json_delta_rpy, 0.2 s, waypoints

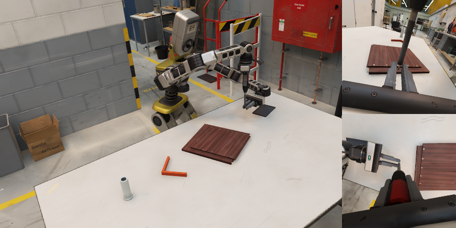R 491 -5 289, 0 0 -100, 27 -96 0, 32. L 493 5 124, -23 -96 -14, -97 23 0, 12. Base. Camera 1095 -1466 982, -55 68 -49, 81 58 -11

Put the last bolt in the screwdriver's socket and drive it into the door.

{"right": {"position": {"x": -1.7, "y": -3.8, "z": 2.0}, "rotation": {"roll": 0.0, "pitch": -0.1, "yaw": 0.0}, "grip": 0.00}, "left": {"position": {"x": 0.2, "y": 7.1, "z": 1.1}, "rotation": {"roll": 0.6, "pitch": 0.4, "yaw": 0.0}, "grip": 0.47}}
